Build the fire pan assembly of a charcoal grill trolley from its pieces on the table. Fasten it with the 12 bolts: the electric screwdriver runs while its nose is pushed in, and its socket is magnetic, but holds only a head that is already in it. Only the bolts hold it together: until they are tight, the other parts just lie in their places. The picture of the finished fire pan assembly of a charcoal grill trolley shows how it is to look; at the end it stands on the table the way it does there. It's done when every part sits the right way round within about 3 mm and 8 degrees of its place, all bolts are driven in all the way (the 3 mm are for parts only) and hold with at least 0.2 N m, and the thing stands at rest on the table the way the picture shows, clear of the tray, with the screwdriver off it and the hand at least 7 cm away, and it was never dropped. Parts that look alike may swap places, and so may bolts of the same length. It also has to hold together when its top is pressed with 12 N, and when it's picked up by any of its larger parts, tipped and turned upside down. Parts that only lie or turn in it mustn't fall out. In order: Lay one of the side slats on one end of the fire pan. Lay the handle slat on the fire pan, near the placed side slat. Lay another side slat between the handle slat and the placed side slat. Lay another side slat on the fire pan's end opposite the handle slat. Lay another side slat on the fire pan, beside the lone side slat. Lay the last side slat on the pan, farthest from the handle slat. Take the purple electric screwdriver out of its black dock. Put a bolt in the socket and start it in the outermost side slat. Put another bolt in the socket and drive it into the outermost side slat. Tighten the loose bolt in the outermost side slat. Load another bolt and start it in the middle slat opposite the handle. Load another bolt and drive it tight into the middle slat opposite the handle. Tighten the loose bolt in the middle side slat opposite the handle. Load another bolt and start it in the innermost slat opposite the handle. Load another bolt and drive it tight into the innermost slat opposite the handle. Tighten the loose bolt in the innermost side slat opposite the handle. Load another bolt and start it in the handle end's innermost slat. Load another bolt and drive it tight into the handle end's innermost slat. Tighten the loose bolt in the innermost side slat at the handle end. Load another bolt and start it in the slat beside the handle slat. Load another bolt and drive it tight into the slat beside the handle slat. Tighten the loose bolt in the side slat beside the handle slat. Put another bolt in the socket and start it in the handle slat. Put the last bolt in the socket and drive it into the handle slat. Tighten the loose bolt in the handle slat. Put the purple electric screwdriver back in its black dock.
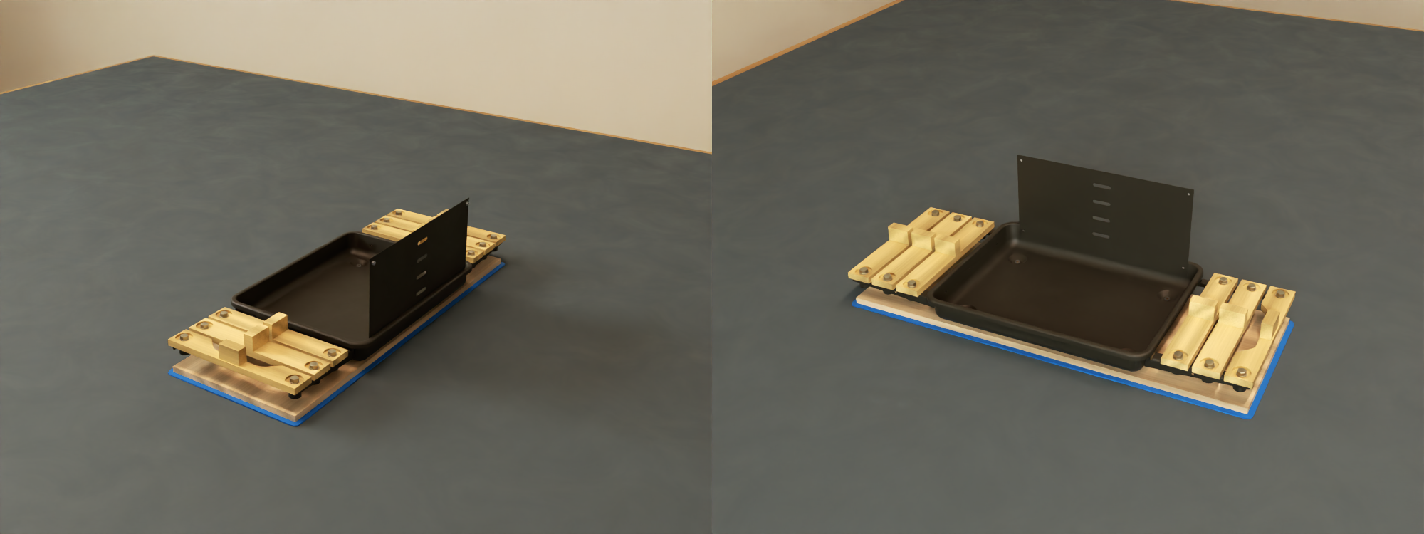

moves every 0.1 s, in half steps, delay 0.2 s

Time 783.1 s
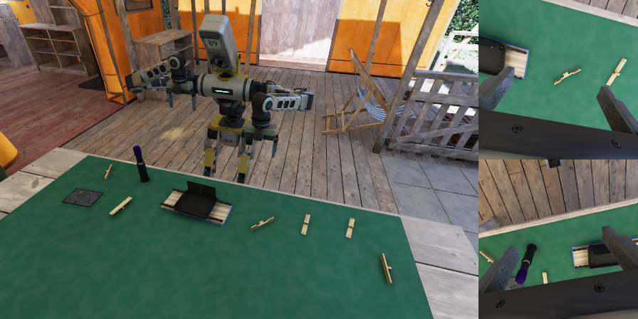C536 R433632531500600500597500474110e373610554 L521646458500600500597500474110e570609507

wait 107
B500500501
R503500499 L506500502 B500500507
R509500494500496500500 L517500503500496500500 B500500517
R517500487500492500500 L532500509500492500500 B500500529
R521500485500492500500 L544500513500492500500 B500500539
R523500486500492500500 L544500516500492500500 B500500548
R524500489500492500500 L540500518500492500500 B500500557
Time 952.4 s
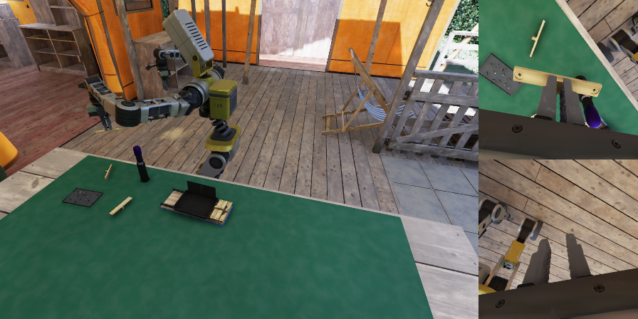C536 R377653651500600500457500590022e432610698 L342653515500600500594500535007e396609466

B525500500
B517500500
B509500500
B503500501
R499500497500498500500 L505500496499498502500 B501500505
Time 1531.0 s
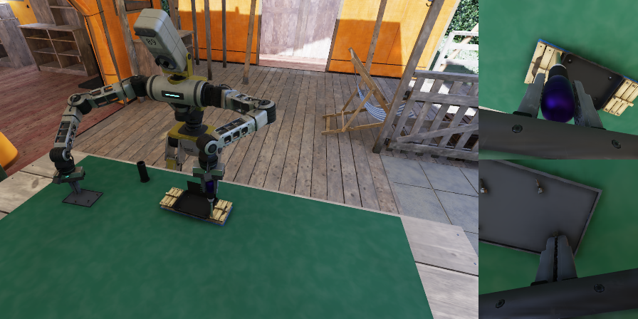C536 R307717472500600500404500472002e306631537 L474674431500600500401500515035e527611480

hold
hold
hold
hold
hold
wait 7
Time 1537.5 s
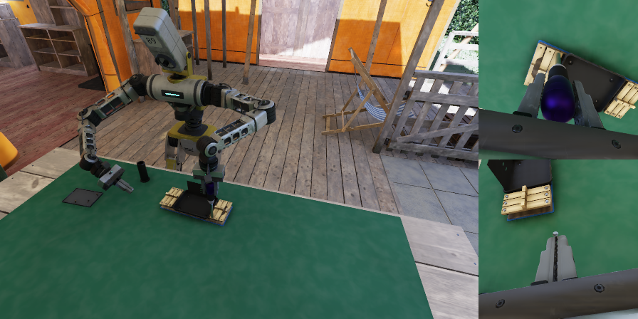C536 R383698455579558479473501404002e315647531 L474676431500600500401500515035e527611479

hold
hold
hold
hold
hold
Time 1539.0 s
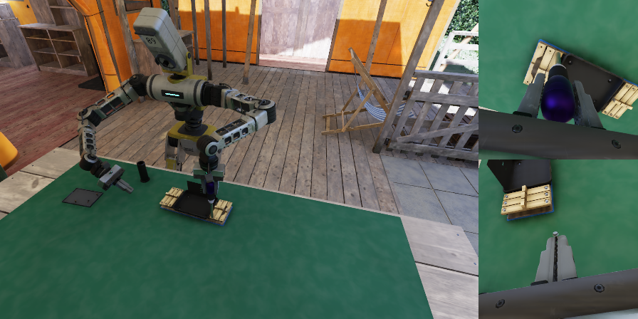C536 R383698455579558479473501404002e315647531 L474675431500600499401500512035e527611480

L499486502
hold
hold
hold
L500498500
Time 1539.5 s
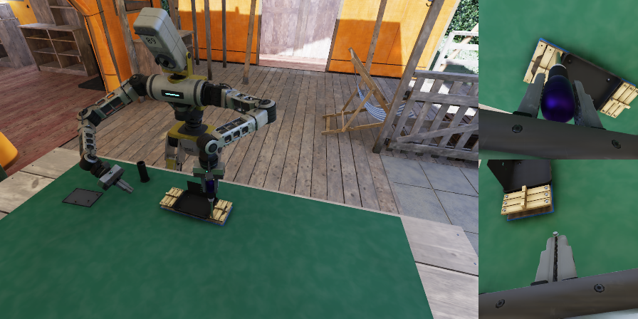C536 R383698455579558479473501404002e315647531 L474673431500600500401500510035e527610480

hold
hold
hold
hold
hold
hold
L500498500
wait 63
L500496500
L497484501
L494470501501500503500
L476456504502500508500
L456448510503500514500
L433450517505500518500
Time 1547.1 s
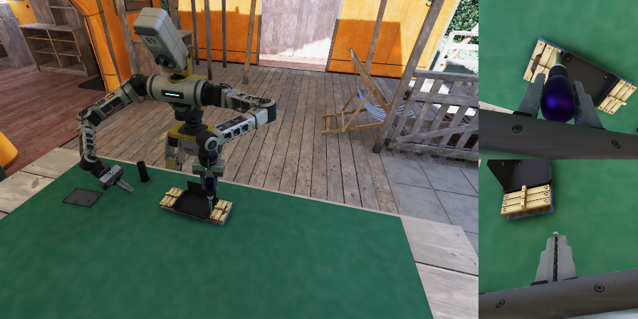C536 R383698455579558479473501404002e315647531 L473669431498600500401498510035e527609480

L418454521505500518500
L408462525505500518500e471482479
L404468524504500519500
L402474523504500519500
L402480523507500519500
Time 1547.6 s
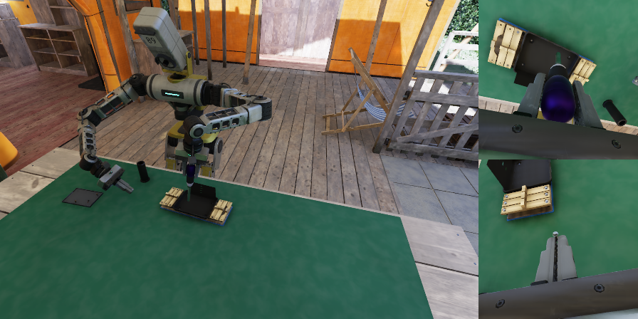C536 R383698455579558479473501404002e315647531 L453657436482598505402482509035e522606476

L403484522505500518500
L405488523504500517500e457496478
L405492523504500517500
L403496522504500517500
L407508524504500517500
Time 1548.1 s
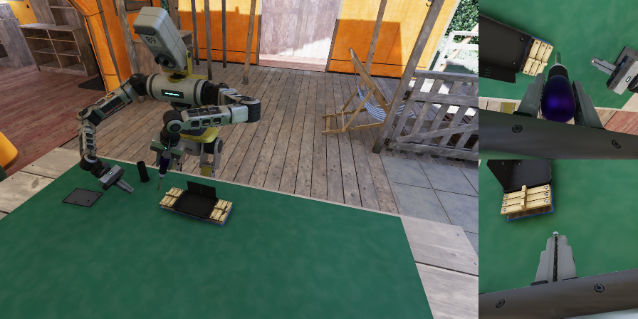C536 R383698455579558479473501404002e315647531 L429653443468594509406467508035e511604470

L414520524503500514500
L432526518
L455528512
L475528506e477504495
L486524503
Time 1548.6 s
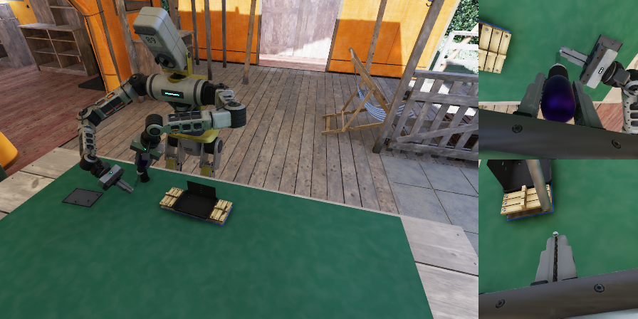C536 R383698455579558479473501404002e315647531 L405656449457590512410456507035e497607464

L492512502
L494504501
L499504502
L500504500
L500502500
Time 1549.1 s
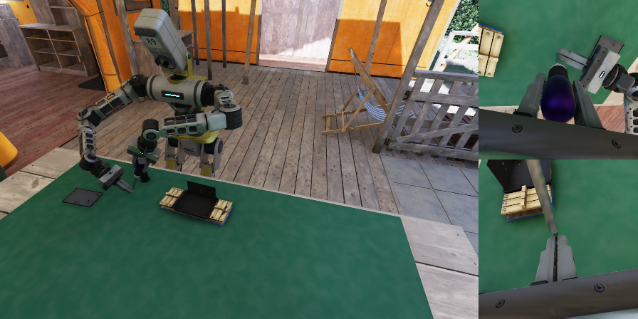C536 R383698455579558479473501404002e315647531 L400662450457590512410456507035e493609463

L497502501
hold
hold
hold
hold
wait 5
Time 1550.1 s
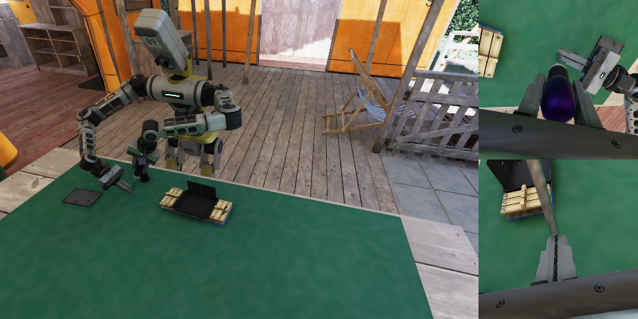C536 R383699455579558479473501404002e315647531 L400663450457590512410456507035e493609463

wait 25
L502502501
L503504502
L503504502
L503504502
L496504502
R500496500 L491504504
L489506502
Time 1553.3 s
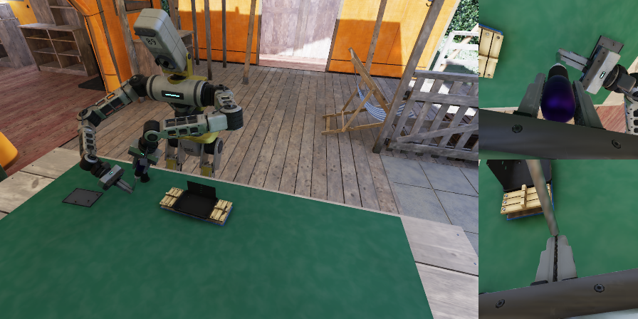C536 R383699455579558479474501404002e315647531 L401663450456589511411455507035e494609463

L492506502
L494506501
L495506504
L496508502
hold
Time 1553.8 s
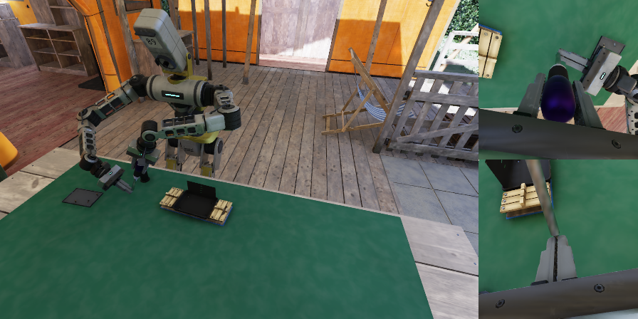C536 R383699455578559479473501404002e315647532 L399664450457590511410457507035e492609463

L497502501
L500496500
hold
hold
hold
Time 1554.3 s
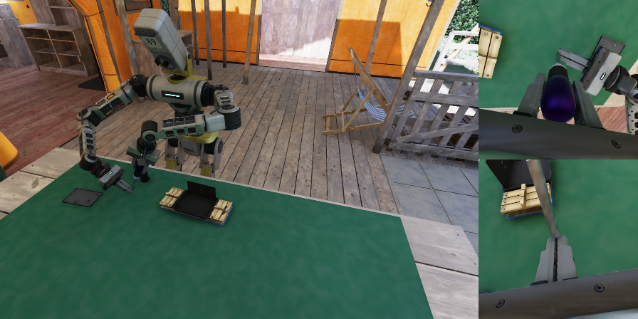C536 R383699455578558479473501404002e315647531 L399663450457590512410456507035e492609463

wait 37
R503498499498500499518
hold
hold
hold
R497500501 L501494498
R486492503 L507482497
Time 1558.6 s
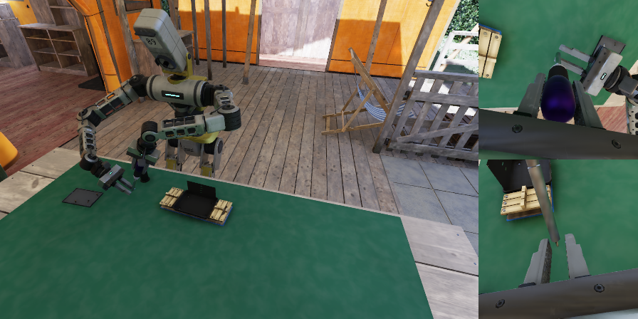C536 R383698455579558478473500404020e315647531 L399664450457590512410456507035e492610463

R474482507502500501500 L517470496
R461474509508504505500 L535460494498500496500
R448472507518510509489 L553456487496500491500
R433480505530522519500 L577464480497500486500
R422492503541532528500 L595476477497500482500
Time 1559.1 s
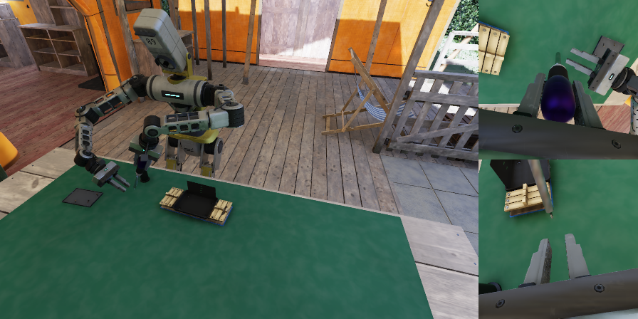C536 R378695456577560479472502404020e312644534 L403659449458590511410457507035e495607464

R419500501545538533500 L606486475496500481500
R418508498544544535500 L607494473496500481500e553486524
R421514495540548537500 L606500475496500481500
R423518494538548538500 L606504475496500481500
R424522492532550539500 L604510474495500482500
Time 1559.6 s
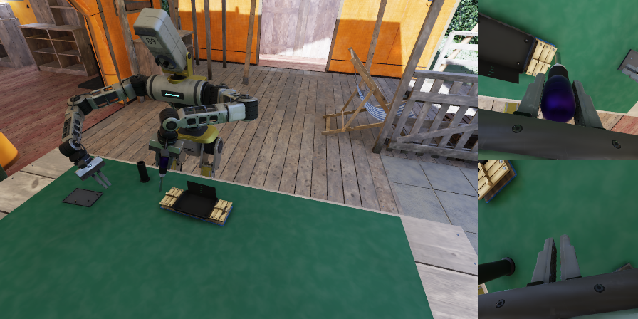C536 R355693457550585486437525426008e309631533 L431653442475597507404474509035e508603469

R425526491528554541500 L604514471495500482500
R425538491524554541500 L604518474495498482500
R430548491518550540500e529494462 L604522474496498483500
R447554495511536528500 L601530474496500483500
R465556495505518515500 L593540476497500486500
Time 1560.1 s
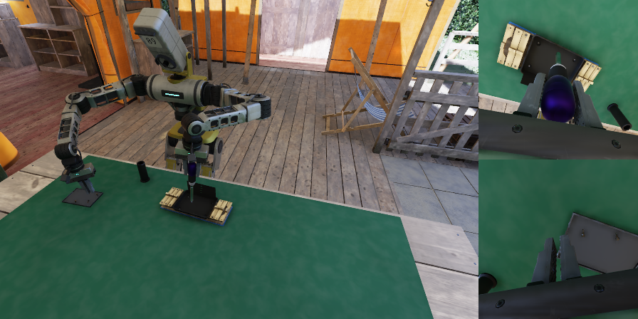C536 R335702455511599497404510472008e313625524 L460657434491600502401491509035e521604476

R484550499501506506500 L567546483498500492500e523512517
R496534500 L541548491
R498518499499500502500 L519540496
R500508500 L507530500
L500514500
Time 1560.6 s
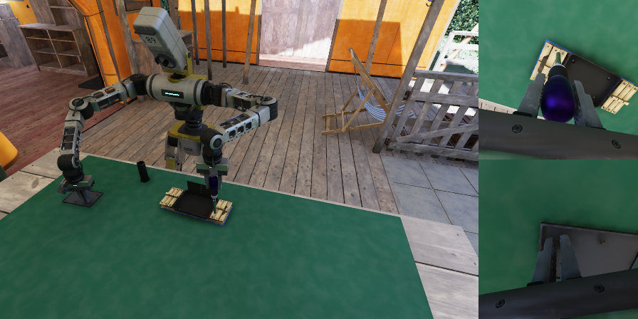C536 R328714454501600500401501485008e318629519 L479668429500600500400499510035e529608481

hold
hold
hold
hold
hold
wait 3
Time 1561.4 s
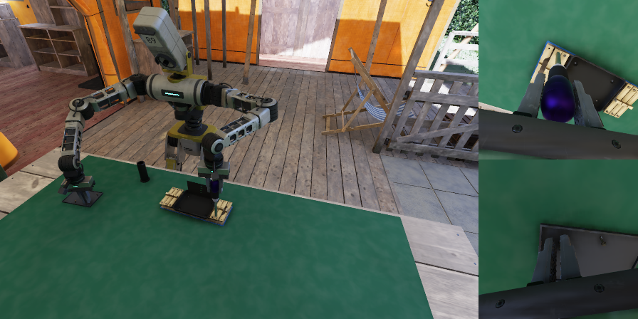C536 R328714454500600500401500485008e318629519 L479672429499600500400499509035e529609481

hold
hold
hold
hold
hold
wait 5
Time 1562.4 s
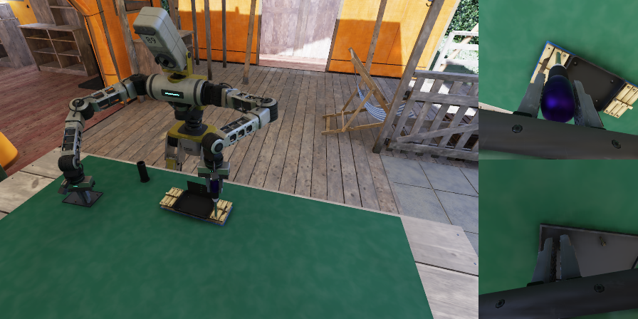C536 R328714454500600500401500485008e318629519 L479671429499600500400499509035e529609481

hold
hold
hold
hold
hold
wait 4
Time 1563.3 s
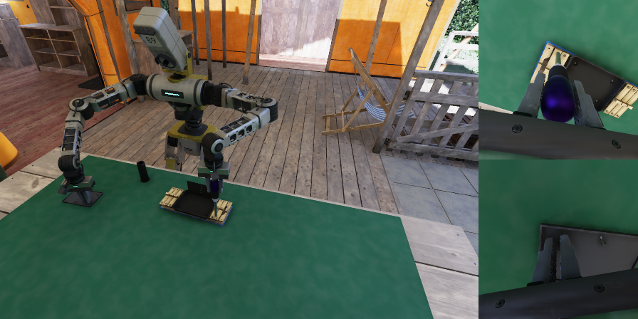C536 R328714454500600500401500485008e318629519 L479671429499600500400499509035e529609481

hold
hold
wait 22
R500504500 L501500498
R498510499 L503500499
R498512499
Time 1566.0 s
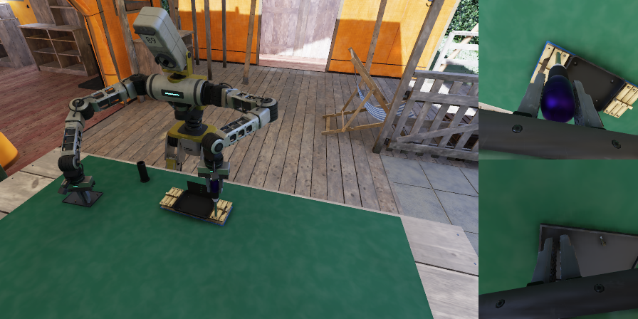C536 R328714454500600500401500485008e318629519 L479671429499600500400499509035e529609481

R500510500 L500500500
R502506501 L500502500
R500502500500500500503 L502504501
R500500500500500500503
R500500500500500500492 L499502502
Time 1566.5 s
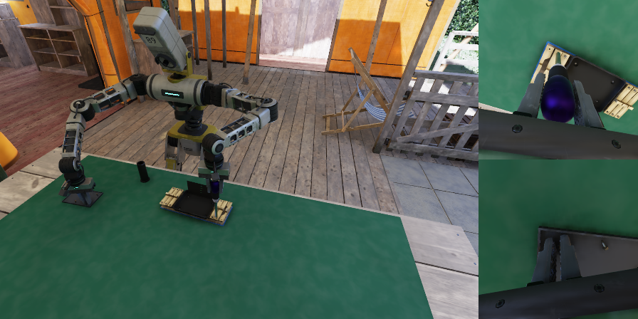C536 R328717454500600500401500485008e319631518 L479672429499600500400499509035e529610481

L500502500
hold
hold
hold
hold
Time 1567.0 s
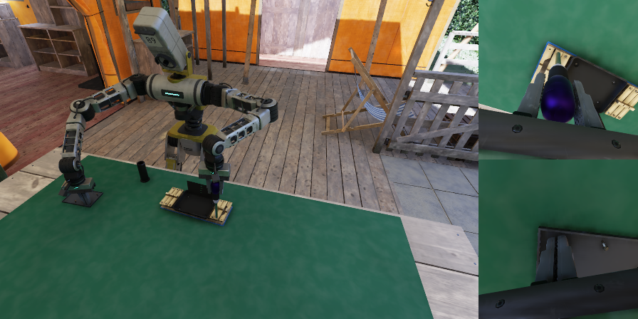C536 R328717454500600500401500485002e319631518 L480673429499600500400499509035e529610481

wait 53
L501502498
L502504497
hold
L499500497
L500500496498500499500
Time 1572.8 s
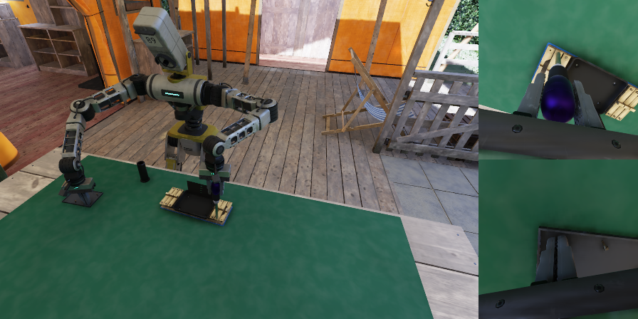C536 R328717454500600500401500485002e319631518 L480674429499600500400499509035e529610481

hold
hold
L500500500498500499500
hold
hold
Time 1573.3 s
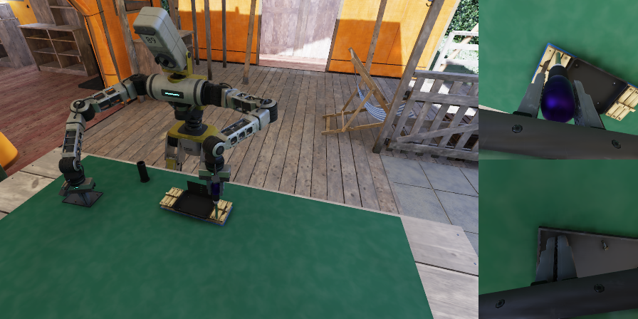C536 R328717454500600500401500485002e319631518 L480674428499600500400499510035e529610481

hold
hold
hold
hold
hold
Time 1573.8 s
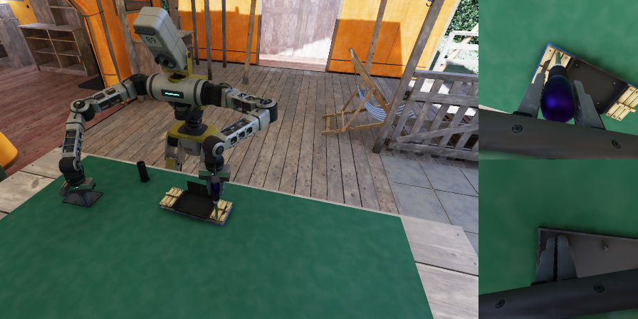C536 R328717454500600500401500485002e319631518 L480674429500600500400500510035e529610481

hold
hold
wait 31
L500498500
L499500502
hold
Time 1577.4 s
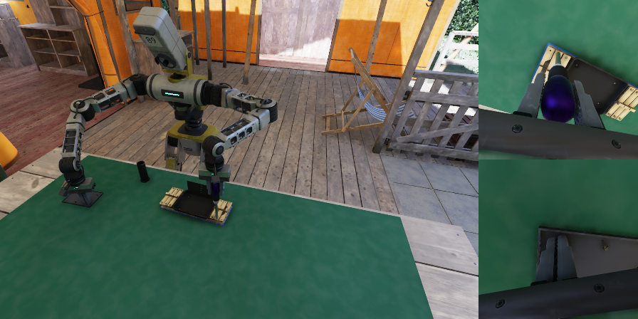C536 R328717454500600500401500485002e319631518 L480674429500600500400500510035e529610481

L499500502
L499500502
hold
L502500501
L503500499
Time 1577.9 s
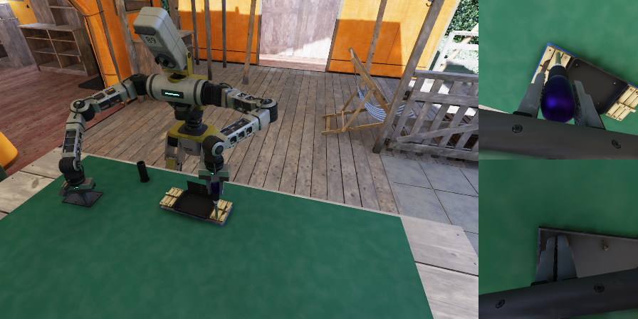C536 R328717454500600500401500485002e319631518 L479674429500600500400500510035e529610481

hold
hold
hold
L500500500
hold
hold
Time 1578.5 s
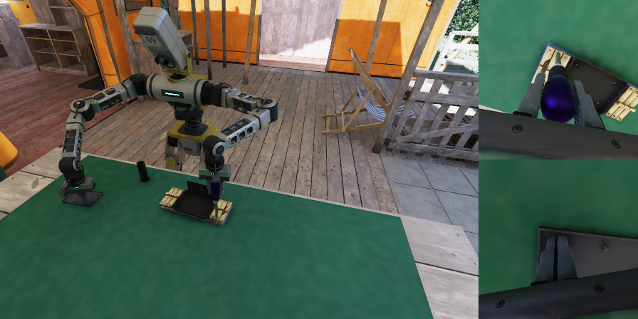C536 R328717454500600500401500485002e319631518 L480674429499600500400500510035e529610481

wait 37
R500496500
R500480500500502500500 L501504498
R504464500500510496500 L501508498
R515458502503530483500 L503512499
R527462503507548474500 L500514500
R537470502509558470500
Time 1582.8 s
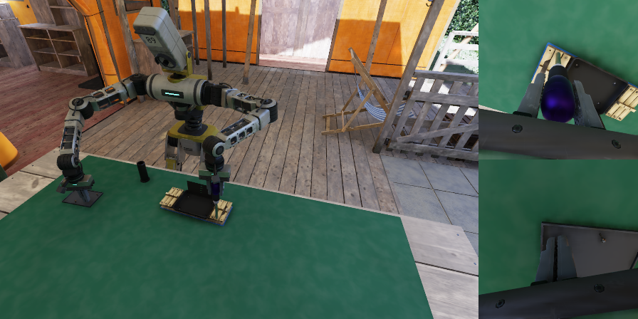C536 R328713454501600500401501488002e318629519 L480674429500600500400500510035e529610481

R542476501515560469500 L501510498
R547482501519560470500
R549486500522558469500
R552488500525556468500
R555490499529556469500 L500510500
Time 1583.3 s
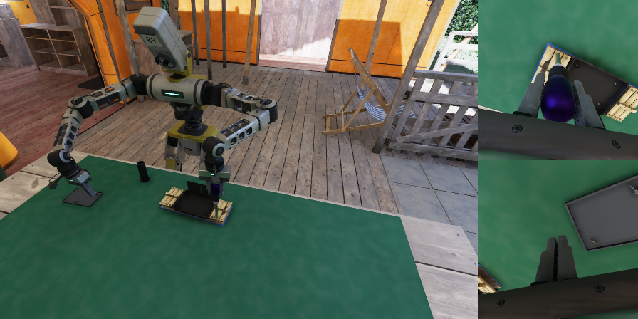C536 R340704454532595503416527546002e316629521 L480675429500600500400500510035e529611481

R558492499533554471500
R558494501537552471500
R561494501540550471500
R564494503541548472500 L500508500
R569492503543546473500 L502504501
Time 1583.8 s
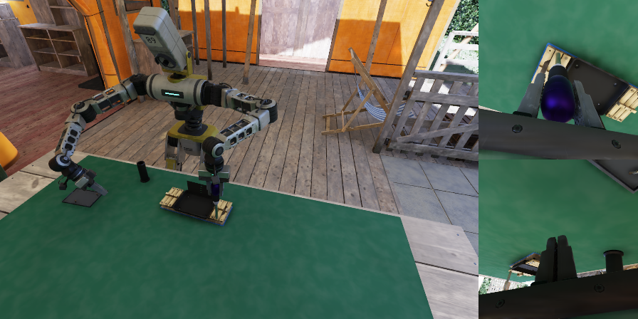C536 R355702455560580506460524588002e319634520 L479675429500600500400500510035e529611481

R577492501545540474500 L503500499
R583492503540532478500 L503500499
R580492501528522485500 L501502498
R561492501514510492500 L500502500
R539494501
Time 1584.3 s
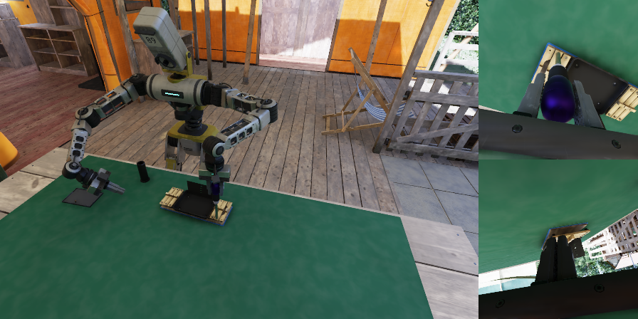C536 R376699455579560507498491600002e323640518 L480674429499600500400499510035e529610481

R519496500
R504498500498500499500
hold
hold
hold
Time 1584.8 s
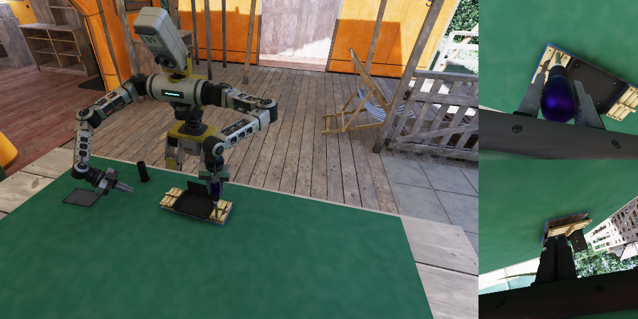C536 R383698455581558507500488599002e324640517 L480674429500600500400500510035e529610481

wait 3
L501500498
L501496498
L501492498
L501490498
R500500500 L501488498
L500492500
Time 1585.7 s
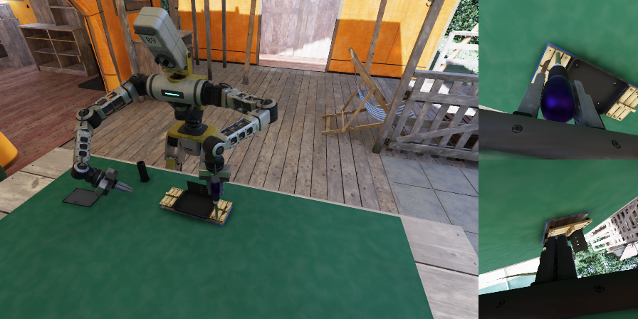C536 R383698455581558507500488599002e324641518 L480674429499600500400499510035e529610481

L499496502
hold
hold
hold
L500498500
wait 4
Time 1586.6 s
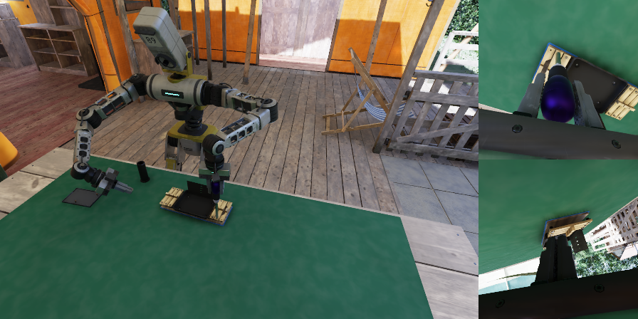C536 R383698455581558507500488599002e324641517 L480673429500600500400500510035e529610481

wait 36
L500492500
L497478501
L485462505501500506500
L460450510502500511500
L435446516503500514500
L414450519504500517500e476478482
L405458523505500518500
